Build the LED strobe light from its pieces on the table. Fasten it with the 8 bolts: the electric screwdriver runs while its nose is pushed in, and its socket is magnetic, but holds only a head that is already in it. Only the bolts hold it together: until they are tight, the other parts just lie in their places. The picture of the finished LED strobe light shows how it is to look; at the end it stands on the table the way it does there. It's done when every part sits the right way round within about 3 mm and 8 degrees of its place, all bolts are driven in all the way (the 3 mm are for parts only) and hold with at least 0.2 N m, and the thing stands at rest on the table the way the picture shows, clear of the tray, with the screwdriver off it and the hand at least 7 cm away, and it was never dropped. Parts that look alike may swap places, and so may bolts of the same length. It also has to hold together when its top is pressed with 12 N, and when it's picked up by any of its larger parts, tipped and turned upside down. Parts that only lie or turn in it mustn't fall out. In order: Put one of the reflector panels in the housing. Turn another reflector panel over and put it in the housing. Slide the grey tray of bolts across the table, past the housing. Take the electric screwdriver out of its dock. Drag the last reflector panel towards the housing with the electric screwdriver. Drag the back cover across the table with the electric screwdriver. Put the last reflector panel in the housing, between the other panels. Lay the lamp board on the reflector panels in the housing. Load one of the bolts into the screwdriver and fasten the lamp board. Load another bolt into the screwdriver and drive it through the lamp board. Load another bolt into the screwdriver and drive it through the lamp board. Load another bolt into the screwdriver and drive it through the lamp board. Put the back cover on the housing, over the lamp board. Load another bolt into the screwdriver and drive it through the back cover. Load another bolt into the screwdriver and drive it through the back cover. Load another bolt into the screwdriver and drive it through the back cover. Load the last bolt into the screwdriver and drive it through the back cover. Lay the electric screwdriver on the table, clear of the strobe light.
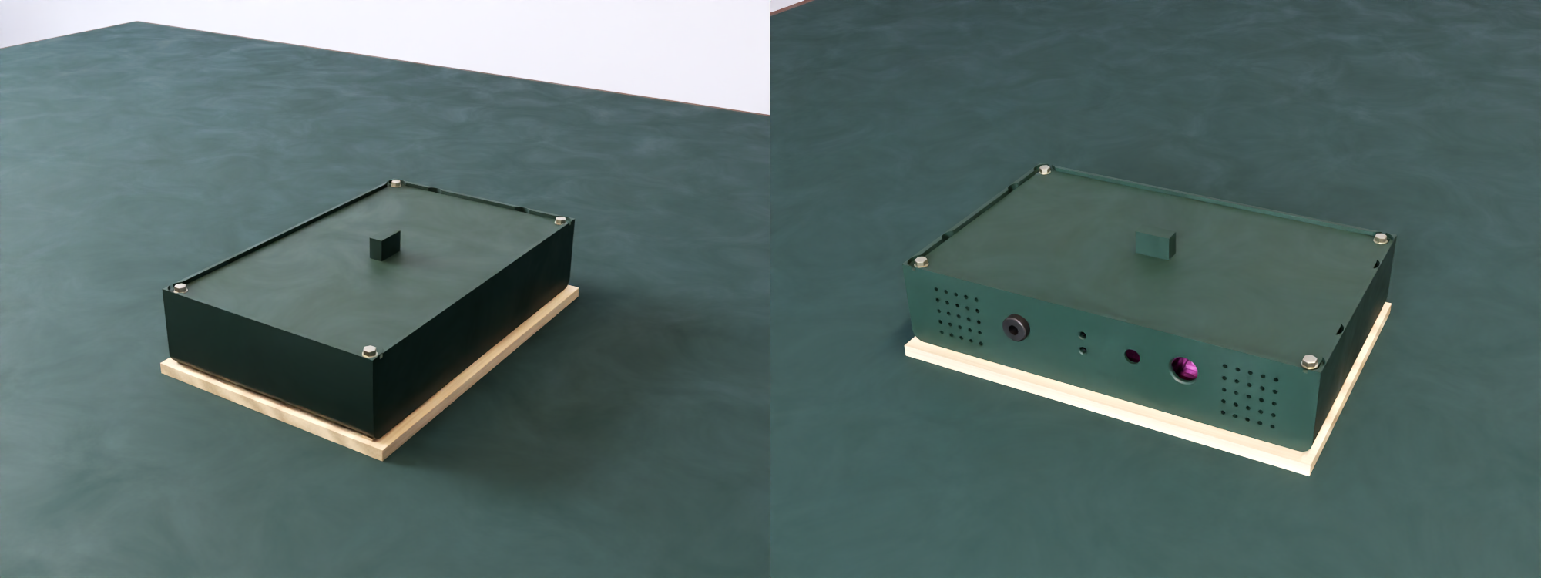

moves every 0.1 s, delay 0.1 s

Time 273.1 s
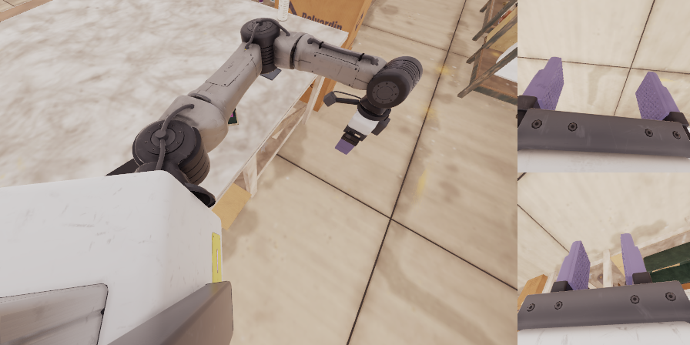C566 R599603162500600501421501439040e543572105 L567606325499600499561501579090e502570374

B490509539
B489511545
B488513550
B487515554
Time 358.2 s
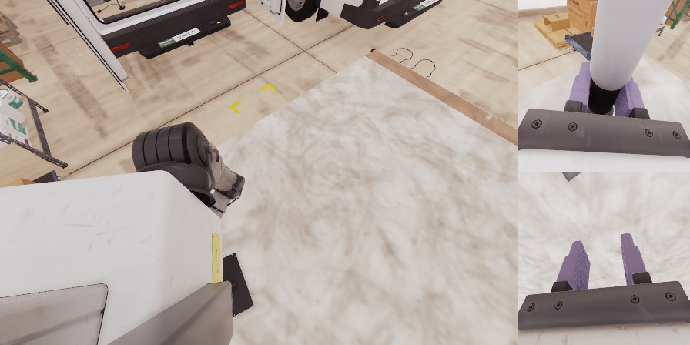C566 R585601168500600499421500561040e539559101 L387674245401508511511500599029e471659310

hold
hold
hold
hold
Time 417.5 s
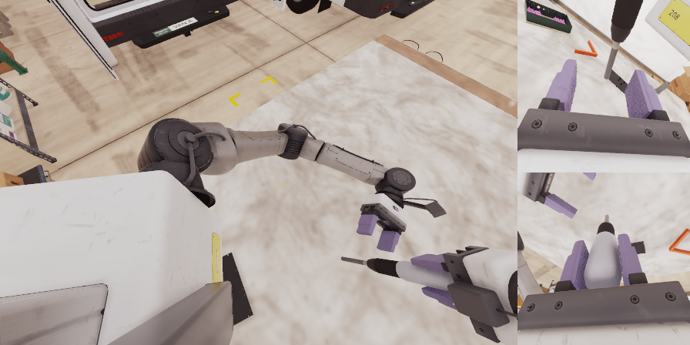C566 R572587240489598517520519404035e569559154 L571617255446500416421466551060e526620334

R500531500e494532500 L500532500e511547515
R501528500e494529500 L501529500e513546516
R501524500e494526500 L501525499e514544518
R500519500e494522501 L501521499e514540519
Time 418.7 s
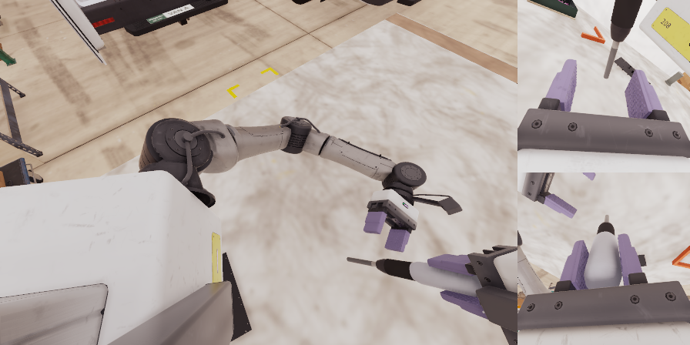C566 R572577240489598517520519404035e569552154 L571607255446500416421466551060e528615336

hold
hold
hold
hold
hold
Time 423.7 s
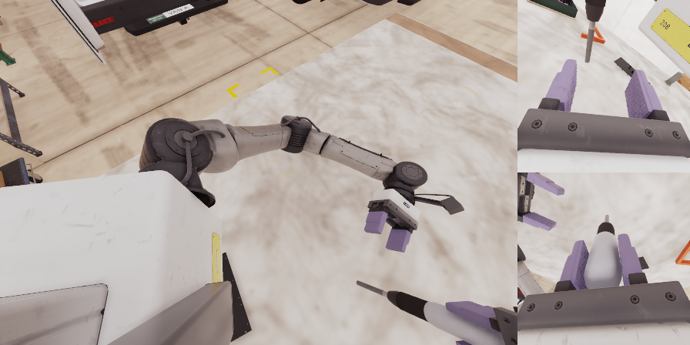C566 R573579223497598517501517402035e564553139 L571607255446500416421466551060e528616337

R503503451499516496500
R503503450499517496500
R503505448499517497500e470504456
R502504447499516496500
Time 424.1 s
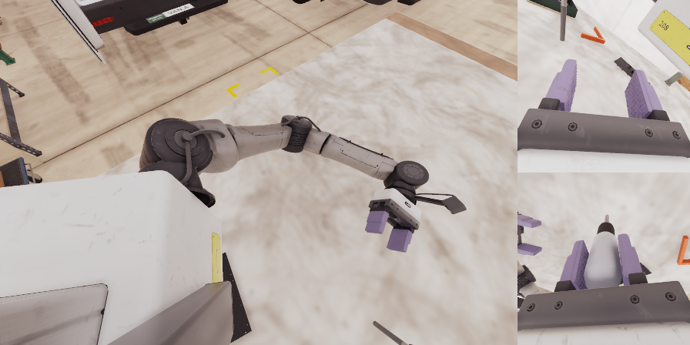C565 R574580201507599516477517404035e554554119 L571606255446500416421466551060e528615337

R502503447499516496500
R502502447499517496500
R503503448499517497500
R503503449499516496500e461506469
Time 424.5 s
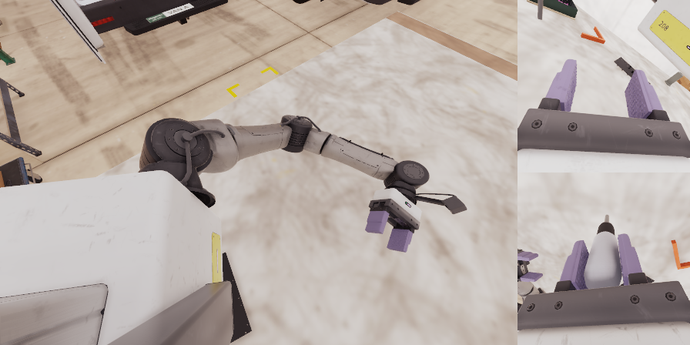C566 R575582178517598511455518412035e539556102 L571606255446500416421466551060e528615337

R502503448499516496500
R501502448499517496500
R502502449499517496500
R502503449499517496500
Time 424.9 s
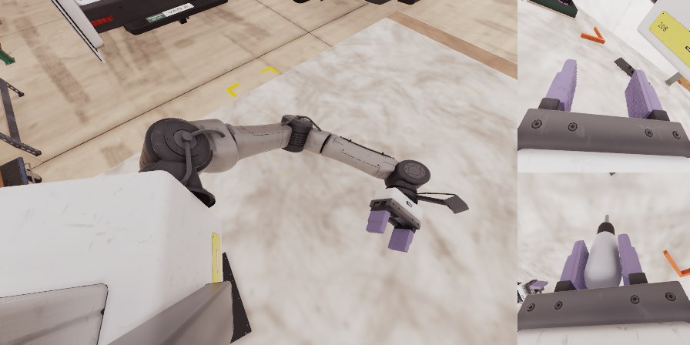C566 R575583156524597505436520426035e522559090 L571605255446500416421466551060e528615337

R501503449499517496500e461506483
R501503449499516496500
R502502449499516496500
R502503448499517496500
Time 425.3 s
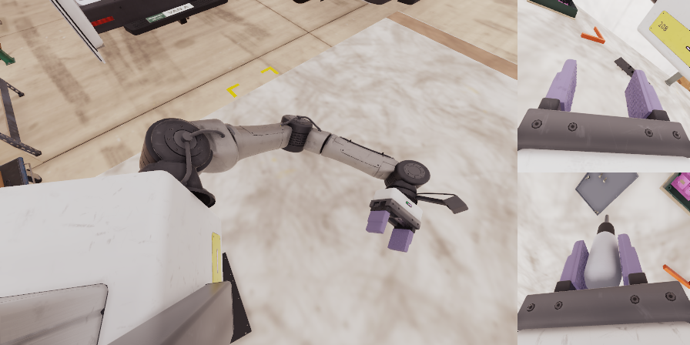C566 R576585133530595497421523443035e506563082 L571606255446500416421466551060e528615337

R502503448499517496500
R502504447499517496500e471503494
R502504447499516496500
R502503447499516496500
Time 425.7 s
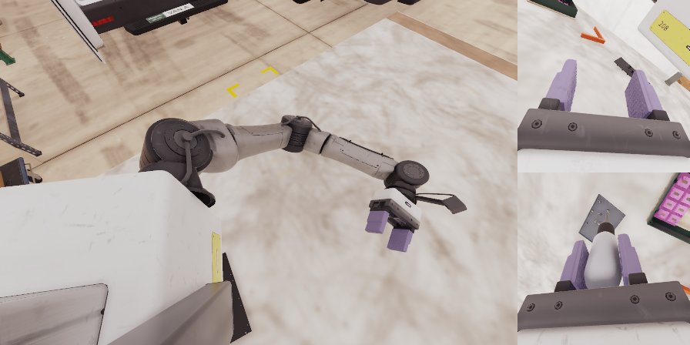C565 R576588108534593486410528467035e491567079 L571607255446500416421466551060e528616337

R501503446499517496500
R501502446499517495500
R502502447499516495500
R502503448499516495500
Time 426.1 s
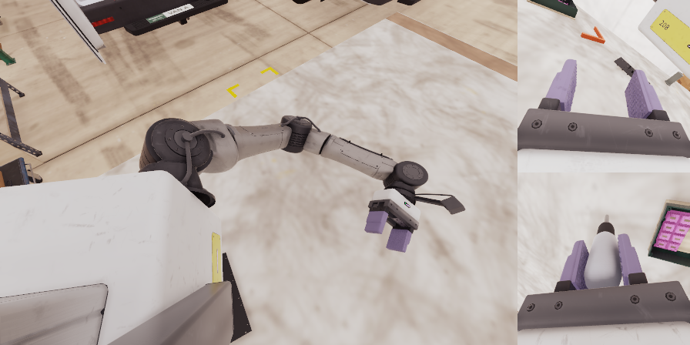C566 R576590085535591477406534489035e483568078 L571607255446500416421466551060e528616337

R502503448499517496500
R502503448499517496500
R502502448499517495500
R502502448499517495500
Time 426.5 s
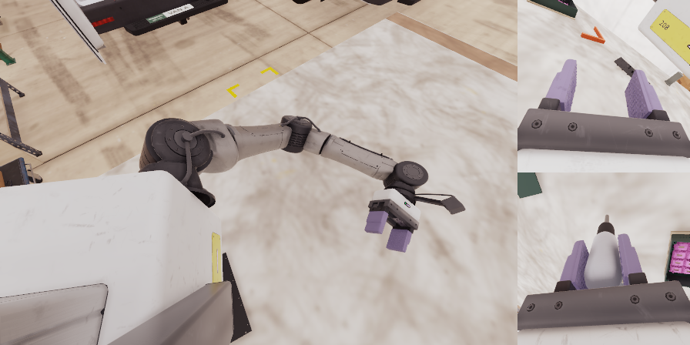C565 R577592063533588467409539513035e481568078 L571607255446500416421466551060e528616337

R502502449499516496500
R502502450499516496500e510502501
R501501450498517496500
R502501450498517495500
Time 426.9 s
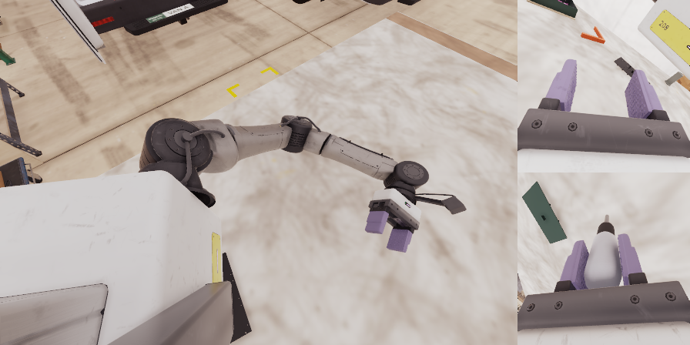C566 R576593041529586458417544534035e485567078 L571606255446500416421466551060e528615337

R503500449499517495500
R503500448499516495500
R502501449498516496500
R502503450498516496500
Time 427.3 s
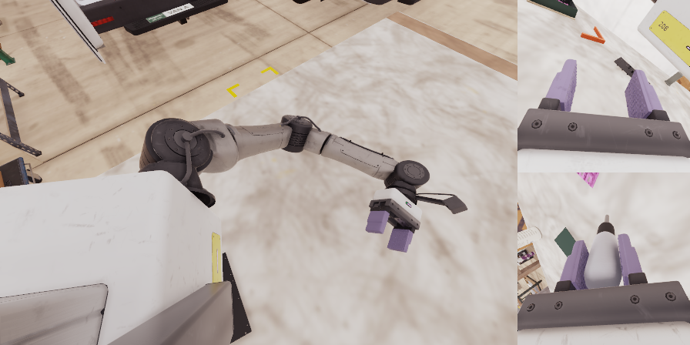C566 R576594018522584450431550552035e495567079 L571606255446500416421466551060e528615337

R502504452499516496500e541494510
R503503459499513496500
R504501468499510497500
R503501479499507498500
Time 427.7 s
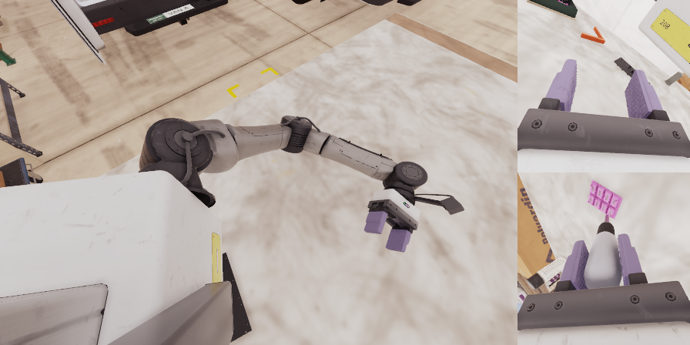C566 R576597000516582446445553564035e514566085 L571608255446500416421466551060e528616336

R502500491499504499500
R502499497
hold
hold
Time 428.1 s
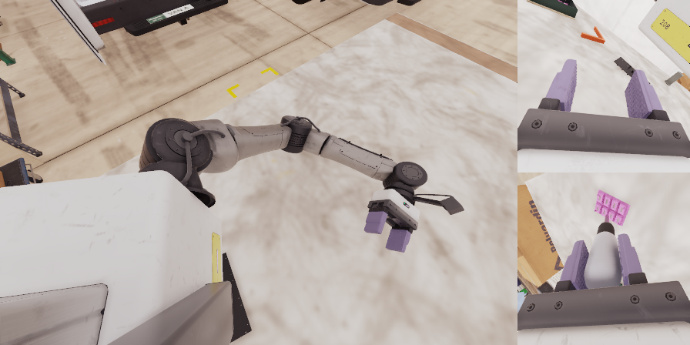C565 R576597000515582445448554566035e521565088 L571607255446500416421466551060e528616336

R503499500499500499500
R502499500
hold
hold
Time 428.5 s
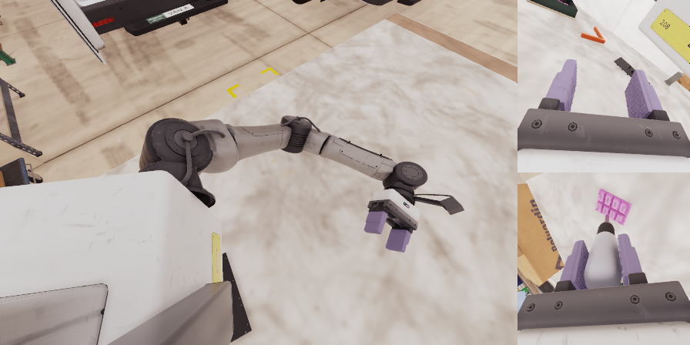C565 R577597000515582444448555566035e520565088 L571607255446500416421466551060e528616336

hold
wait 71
R500501499
R500506499
R499511499
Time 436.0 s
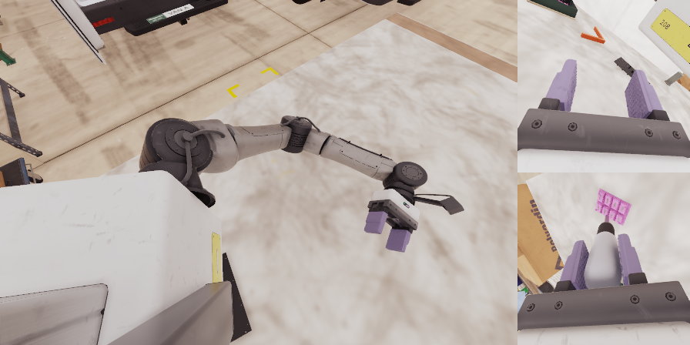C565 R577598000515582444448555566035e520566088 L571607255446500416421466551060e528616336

R499516498
R500518497
R501513498
R501508499
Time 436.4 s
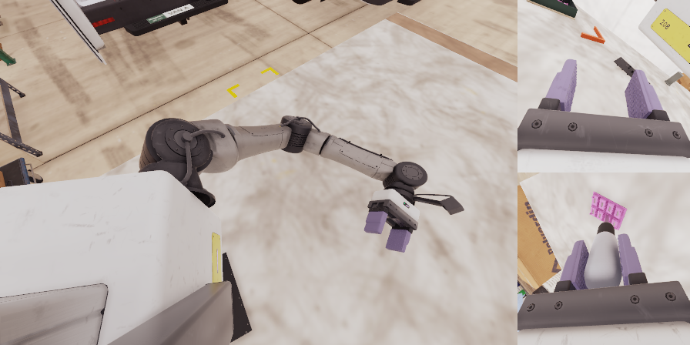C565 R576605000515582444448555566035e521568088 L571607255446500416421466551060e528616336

R500505499
R500503500
R498501502501500501500
R497500505503500502500
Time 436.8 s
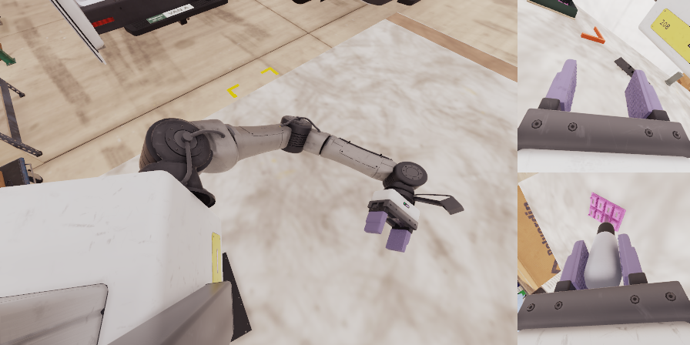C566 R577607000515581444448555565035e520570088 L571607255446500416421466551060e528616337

R496499507
R495499508503500503500
R494498507
R495498507
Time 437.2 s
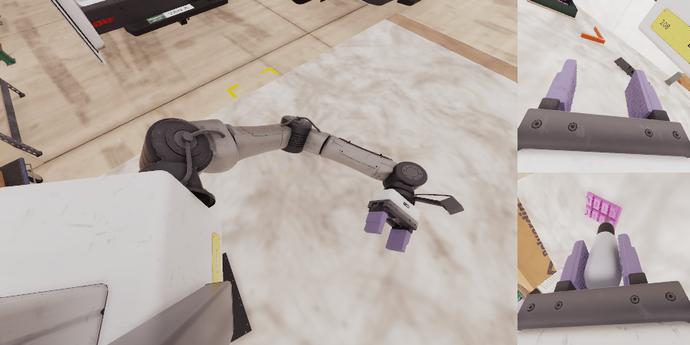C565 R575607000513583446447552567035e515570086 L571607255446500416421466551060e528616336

R494499508
R495499509501500500500
R494499510
R494499510
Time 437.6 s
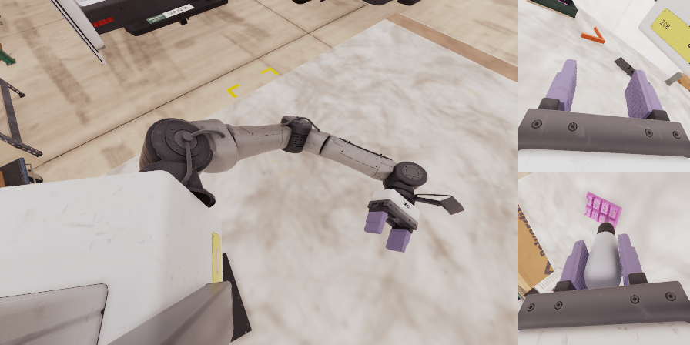C566 R572607004513584447447551567035e505569082 L571607255446500416421466551060e528616336

R494500510
R493500510
R492500511
R491500512
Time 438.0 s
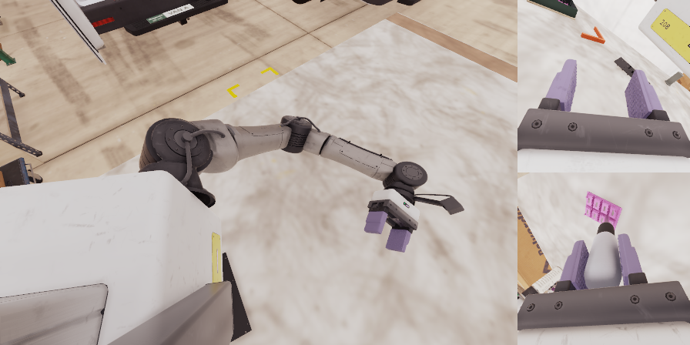C566 R569607008513584447447551567035e496568080 L571607255446500416421466551060e528616336

R491500514
R491500515
R490500515
R489499515
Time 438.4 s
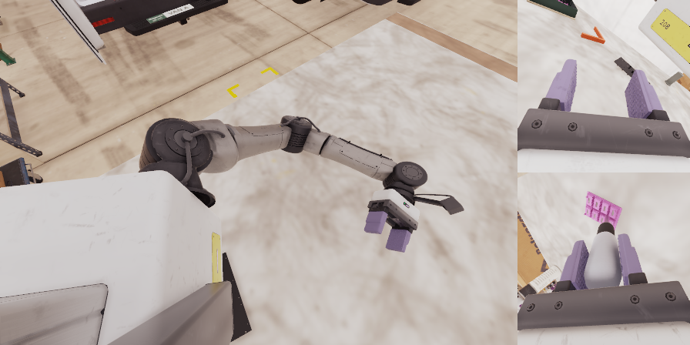C566 R566607014513583446447552567035e490567079 L571607255446500416421466551060e528616336

R488499516
R488500518
R487501519
R486501520
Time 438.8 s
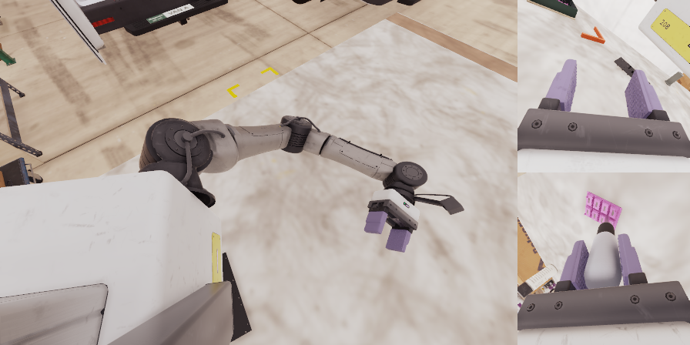C566 R561607021513583447447551567035e481565078 L571607255446500416421466551060e528616336

R485500522e480499500
R484500524
R484499524
R484499524
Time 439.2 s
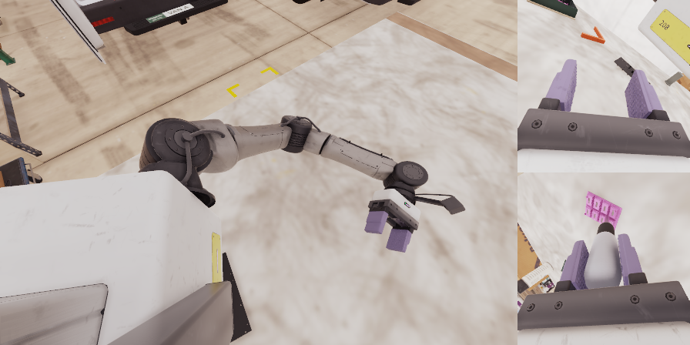C566 R553606032513583447447551567035e469562078 L571607255446500416421466551060e528616337

R483500525
R483501526
R482501527e480499503
R482500528
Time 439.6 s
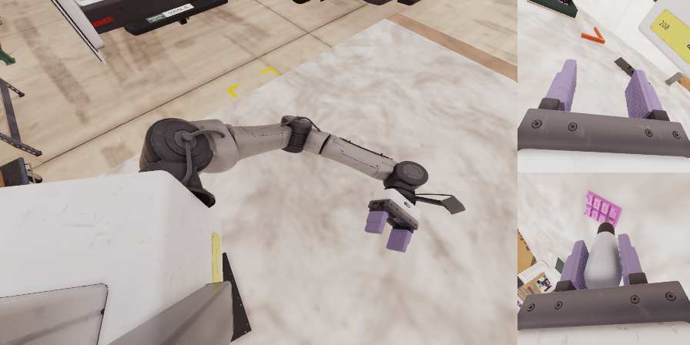C566 R547606041513583446447552567035e462561079 L571607255446500416421466551060e528616337

R482500527
R482500525
R483499524
R486499520
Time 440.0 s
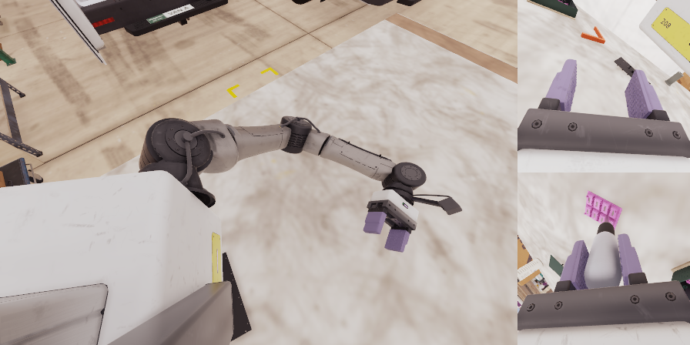C566 R539608052513584447447551567035e453561081 L571608255446500416421466551060e528616336

R492500511
R498500504
hold
hold
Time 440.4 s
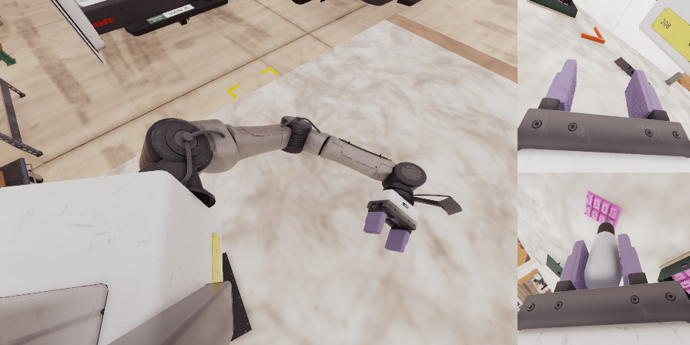C566 R536608057513584447447551567035e450560082 L571608255446500416421466551060e528616336

hold
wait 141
R500497501
R500493500
R501485499
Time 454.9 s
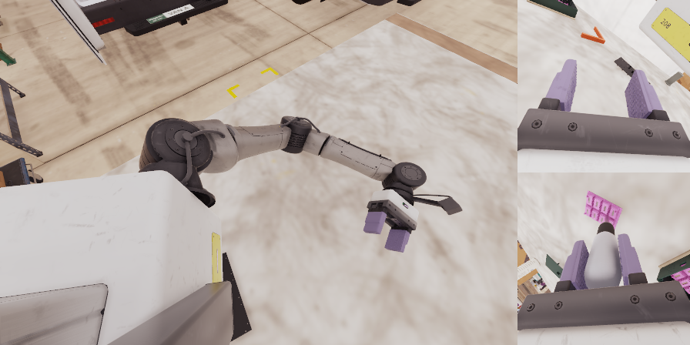C566 R536607057512584447446550568035e450560082 L571608255446500416421466551060e528616336

R501478498e500502500
R509474495498499498500
R519474491496497496500
R531486487495495493500
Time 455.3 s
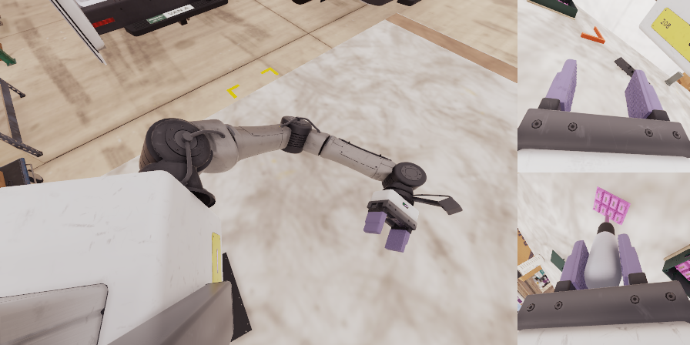C565 R540597055515583446446553566035e452560082 L571608255446500416421466551060e528616336

R540502484493493491500
R544511482492493490500e525509494
R544514482492493490500
R544514481493492490500
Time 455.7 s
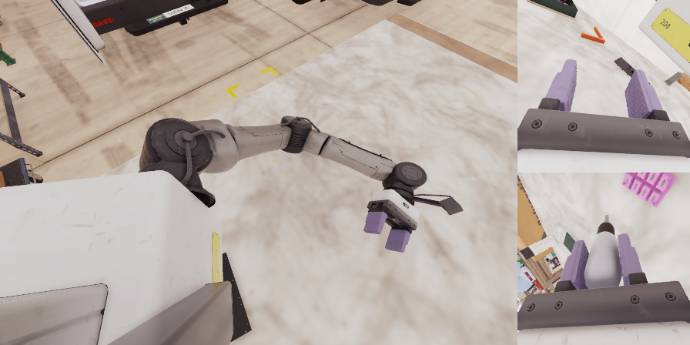C565 R556599048530575441448564556035e459561080 L571608255445500416421466551060e528616336

R544513480492492490500
R544513480492493490500
R544514482492493489500
R544515483493493489500
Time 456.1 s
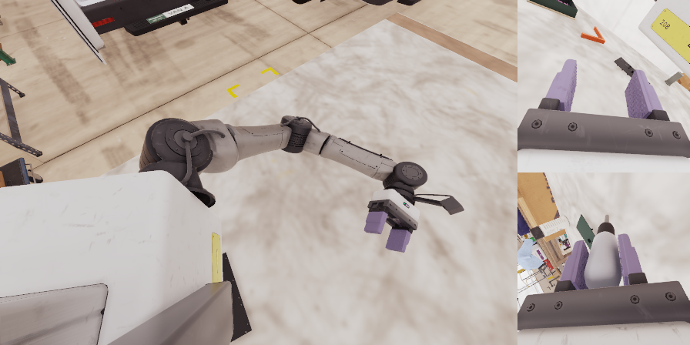C566 R575605039546563438453577543035e472564078 L571607255446500416421466551060e528616336

R543515484493492490500
R543515484492492490500
R544515484492493490500
R544515484492493490500
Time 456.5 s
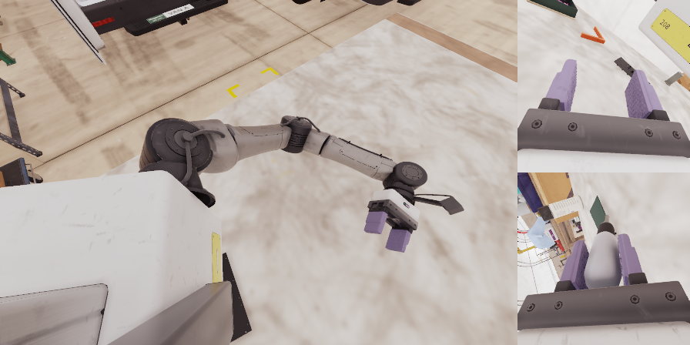C566 R594612032562548437461588529035e486568078 L571607255446500416421466551060e528616336

R542513482492493489500
R541512482493493490500
R540511483493493491500
R536509487494494492500
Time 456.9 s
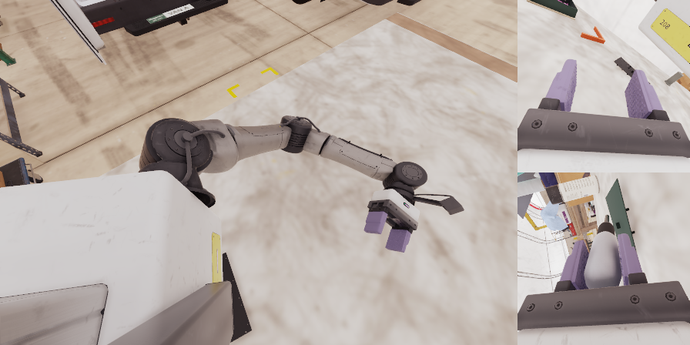C566 R614618023575529441474596514035e510577084 L571607255446500416421466551060e528616336

R528508491495495493500
R516507494
R505506496499499498500
R501500498
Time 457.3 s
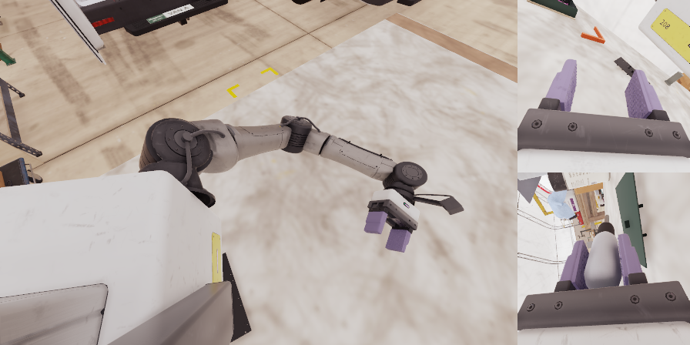C565 R622621021579522443479597509035e519585089 L571607255446500416421466551060e528616336

hold
R501498499
hold
hold
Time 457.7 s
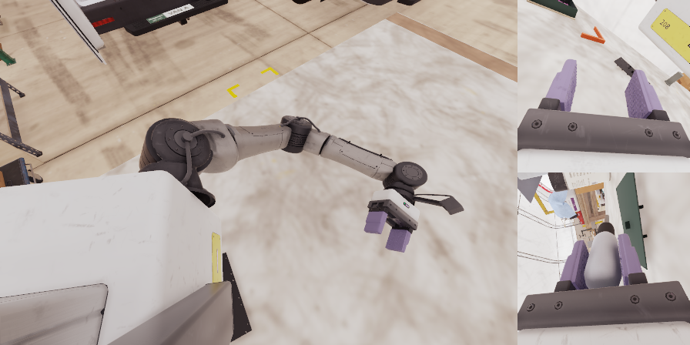C566 R623621020580521444480598508035e520586090 L571607255446500416421466551060e528616336

hold
hold
hold
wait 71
R500501501499500499500
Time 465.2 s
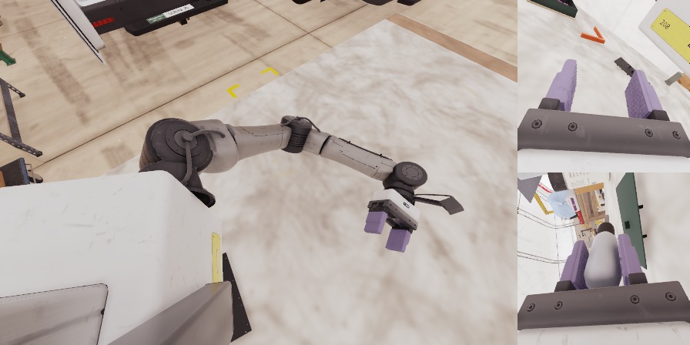C565 R623621020580522444480598508035e521587090 L571607255446500416421466551060e528616336

R500507502
R500513504
R499517504
R500517504e503509504
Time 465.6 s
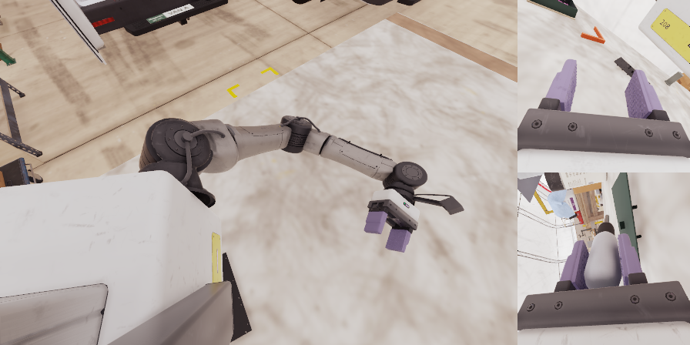C565 R622625021580521444480598508035e520589091 L571607255446500416421466551060e528616336

R500513502
R500507501
R500506500
R501504501
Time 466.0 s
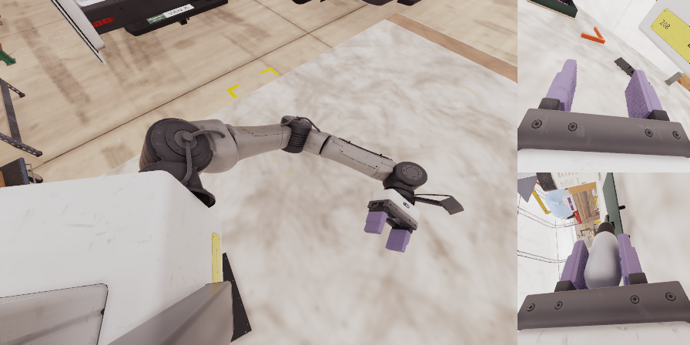C565 R622631022580521444480598508035e522593092 L571607255446500416421466551060e528616336

R502502504
R503500506
R502499506
R502498507
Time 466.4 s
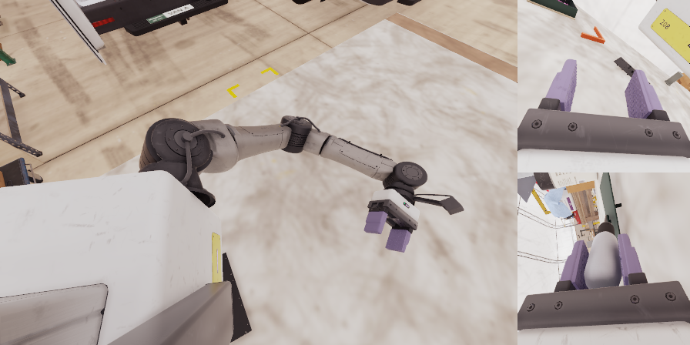C565 R623632024580521443480598508035e522594093 L571607255446500416421466551060e528616336

R503498507
R505498509
R505499511
R504499511
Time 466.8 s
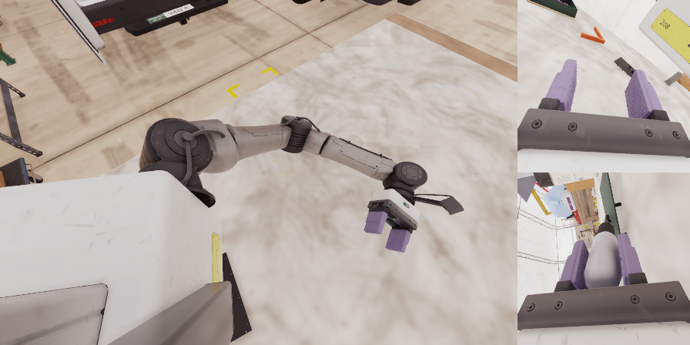C566 R624632027579521442480598508035e522592092 L571607255446500416421466551060e528616336

R504499510
R505499510
R505499511
R505499512
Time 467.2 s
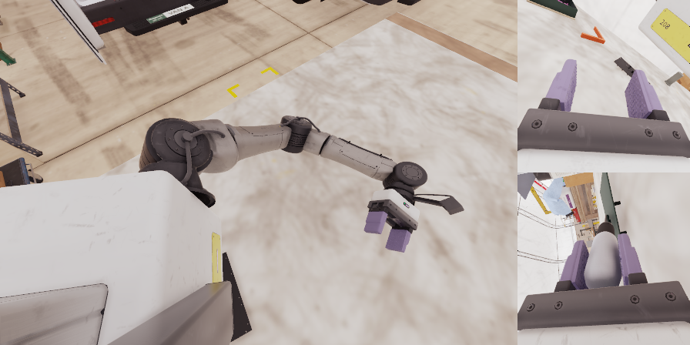C566 R626632031579521443480598508035e521591092 L571607255446500416421466551060e528616336

R505499513
R505499514
R505499514
R506499515
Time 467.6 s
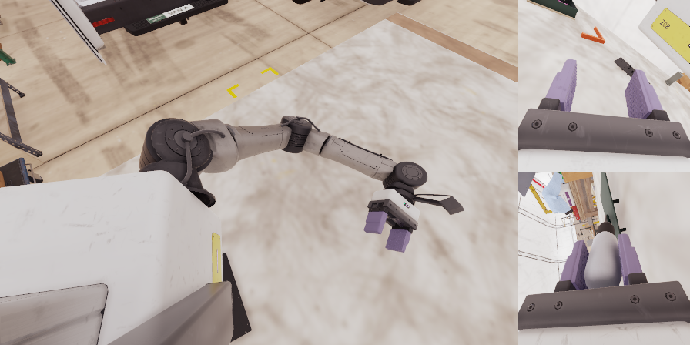C566 R628632037579521443480598508035e521590091 L571607255446500416421466551060e528616336

R507500518
R508499519
R508499520
R508499520
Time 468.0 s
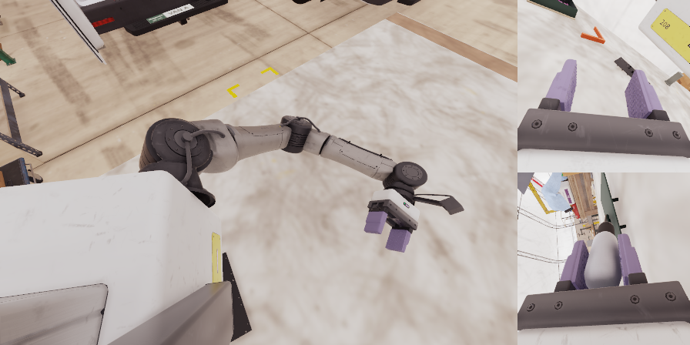C566 R630632044579521442480598508035e521590091 L571607255446500416421466551060e528616336

R510498521
R510498522
R510498523
R510499523
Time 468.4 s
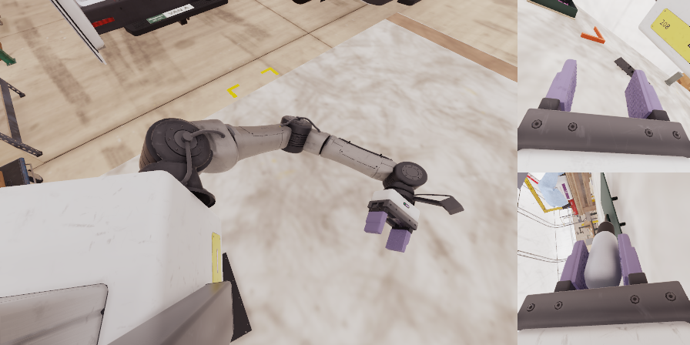C565 R634632054579521443480598508035e523590092 L571607255446500416421466551060e528616336

R511499524
R510499522
R509499522
R508499517e507498504
